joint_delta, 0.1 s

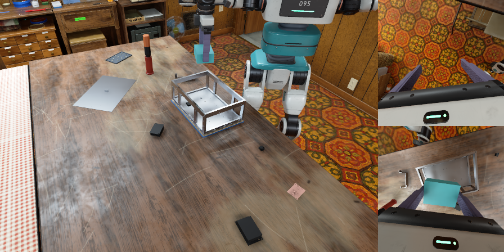R joints 107 75 -86 98 -82 109 -78, 408 -436 1038, -1 0 -100, 98 22 -1, 97. L joints 121 70 -113 106 -86 77 8, 497 363 998, 30 -4 -95, -44 -89 -10, 128. Torso joints 340. Base. Camera 1459 -382 1522, -76 -8 -65, -11 99 0

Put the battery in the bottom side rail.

R501511502506499503500490 L497493502500500495502500 B552496429
